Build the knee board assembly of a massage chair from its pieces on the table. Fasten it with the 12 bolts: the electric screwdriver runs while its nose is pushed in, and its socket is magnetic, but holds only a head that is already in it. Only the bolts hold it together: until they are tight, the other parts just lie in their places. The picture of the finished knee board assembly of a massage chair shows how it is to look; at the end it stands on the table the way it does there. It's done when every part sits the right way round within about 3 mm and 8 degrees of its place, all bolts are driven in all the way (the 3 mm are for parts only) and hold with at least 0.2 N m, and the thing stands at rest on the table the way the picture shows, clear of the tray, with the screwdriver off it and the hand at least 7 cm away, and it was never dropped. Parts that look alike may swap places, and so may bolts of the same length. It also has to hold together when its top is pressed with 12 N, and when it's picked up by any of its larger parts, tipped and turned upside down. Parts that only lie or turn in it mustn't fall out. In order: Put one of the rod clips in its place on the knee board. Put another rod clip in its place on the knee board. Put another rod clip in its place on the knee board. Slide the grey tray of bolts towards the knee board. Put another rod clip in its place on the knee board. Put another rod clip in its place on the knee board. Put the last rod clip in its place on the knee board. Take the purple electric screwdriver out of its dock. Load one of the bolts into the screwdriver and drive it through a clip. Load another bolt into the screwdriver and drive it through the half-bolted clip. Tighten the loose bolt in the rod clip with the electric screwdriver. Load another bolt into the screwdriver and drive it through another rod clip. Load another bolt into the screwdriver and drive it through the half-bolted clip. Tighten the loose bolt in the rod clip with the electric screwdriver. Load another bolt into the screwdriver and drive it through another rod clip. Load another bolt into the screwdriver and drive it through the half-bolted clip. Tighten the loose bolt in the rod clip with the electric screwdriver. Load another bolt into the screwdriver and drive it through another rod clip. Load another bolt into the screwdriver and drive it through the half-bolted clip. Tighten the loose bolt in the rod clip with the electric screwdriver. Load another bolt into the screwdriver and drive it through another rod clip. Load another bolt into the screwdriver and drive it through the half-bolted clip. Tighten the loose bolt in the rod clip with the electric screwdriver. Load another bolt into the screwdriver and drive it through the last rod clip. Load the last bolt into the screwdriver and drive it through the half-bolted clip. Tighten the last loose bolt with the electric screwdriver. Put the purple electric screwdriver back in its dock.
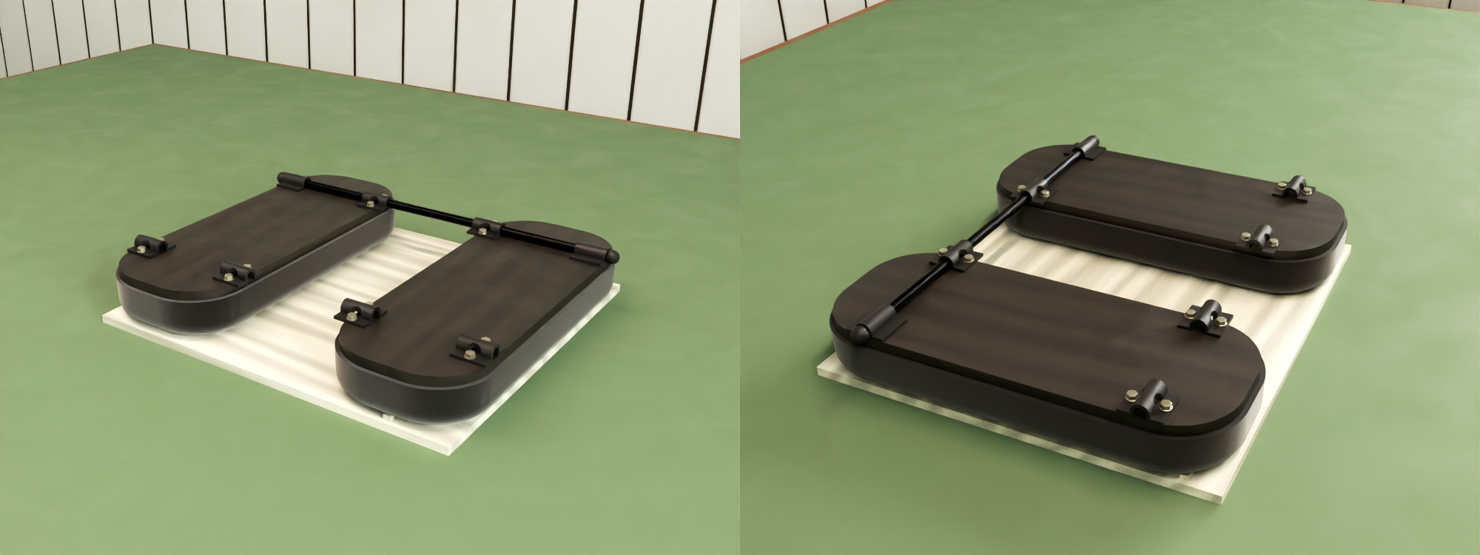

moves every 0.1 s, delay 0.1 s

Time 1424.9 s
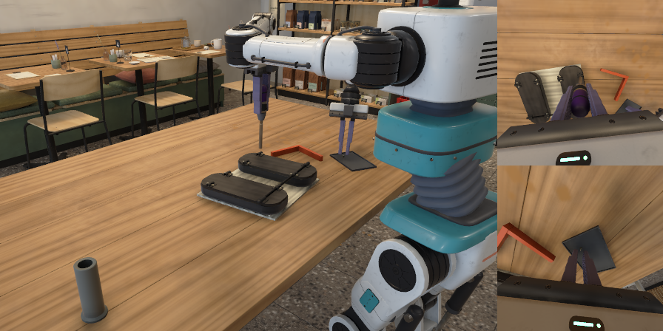C524 R582636586491595469596501473013e660558589 L508593569498600501554500584032e496533495

R500496498507500498500
R500499499505500498504
R500503499
hold
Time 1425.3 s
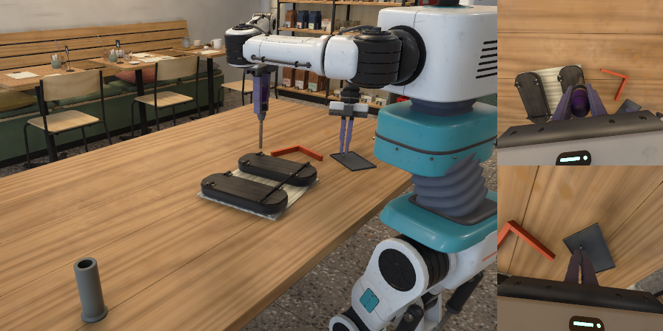C524 R582635585493597477596501474006e659556590 L508593569498600501554500584032e496532495

R500501499501500500500
hold
hold
hold
